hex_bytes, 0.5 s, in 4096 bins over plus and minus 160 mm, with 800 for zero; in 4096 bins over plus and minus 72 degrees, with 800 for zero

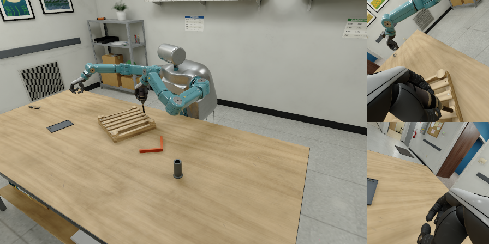R -823 630 1588, -6 96 -26, -98 -10 -15, 1, tips 18 35 106, 19 58 107, 6 44 74. L -287 595 1394, 6 100 -3, 86 -7 -50, 26, tips 17 -27 123, 24 -68 124, 7 -69 124. Base. Camera 761, -1 49 87, 100 2 0

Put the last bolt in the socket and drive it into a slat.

800800800800800800FDF8008008008008008008008008007F27F285F800800800E1E800800800800800800800800800800800800
